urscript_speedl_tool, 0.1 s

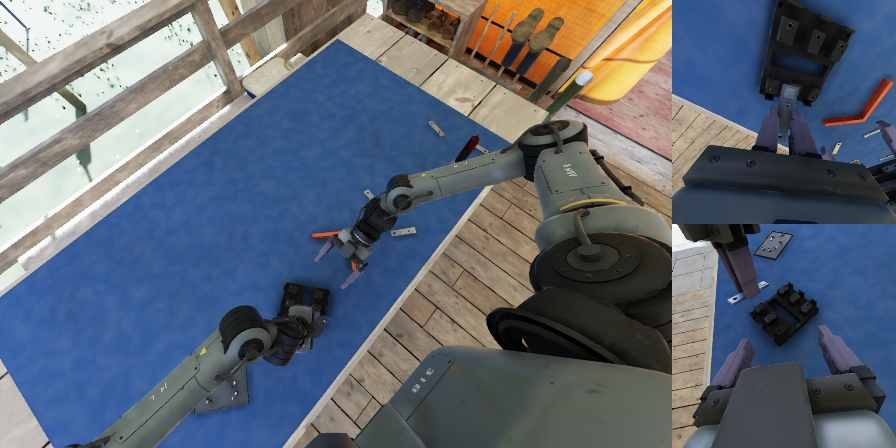R -9 742 149, -58 60 -55, -70 -3 71, 94. L -60 754 19, 22 95 20, 5 -22 97, 19. Base. Head -43 69. Camera 865, 0 93 36, 100 0 0

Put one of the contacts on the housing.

speedl(in_tool([-0.054, -0.010, 0.005, -0.02, -0.22, 0.11]), a=5) # right
rq_move(0) # right
speedl(in_tool([-0.046, -0.025, 0.050, 0.47, 0.41, 0.24]), a=5) # left
rq_move(233) # left
set_base([0.000, 0.000, 0.00])
set_head([0.00, 0.00])
